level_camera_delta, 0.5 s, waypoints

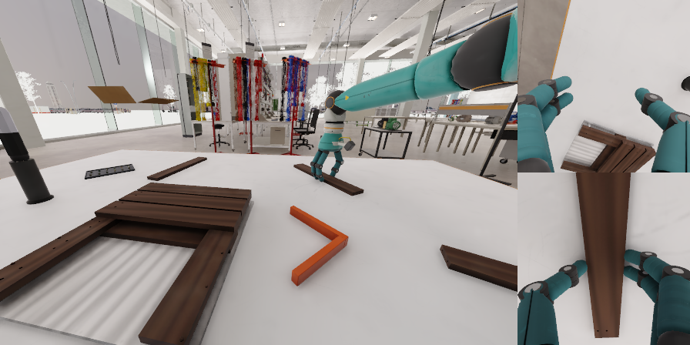R 238 215 565, -1 100 -1, -90 -1 -43, 44, tips 0 -29 144, 12 32 146, -12 32 146. L -576 62 152, 0 100 0, -23 0 97, 79, tips 0 49 145, 12 -48 147, -12 -48 146. Base. Head -30 20. Camera 230, 0 34 94, 100 0 0

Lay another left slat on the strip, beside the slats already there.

R502499501500500499481t500530489i500472493m500473493 L500500500500500500501t500500500i500500500m500500500 B500500500
